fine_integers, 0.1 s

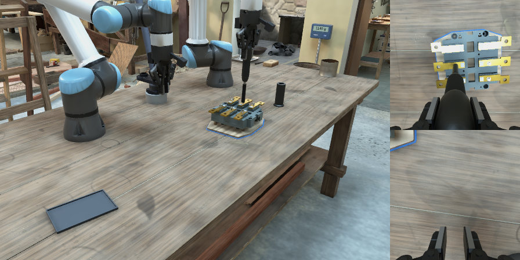R 262 -201 171, 1 0 -100, 15 -99 0, 20. L 436 66 279, -1 0 -100, 0 -100 0, 35. Camera 1072 -979 520, -59 69 -42, 76 65 1
26156,-20110,17115,-31324,-2374,-169,1980,43633,6601,27868,-31394,-19,172,3468

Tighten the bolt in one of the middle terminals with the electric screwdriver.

26156,-20110,17117,-31325,-2372,-169,1980,43686,6660,27481,-31368,-16,78,0
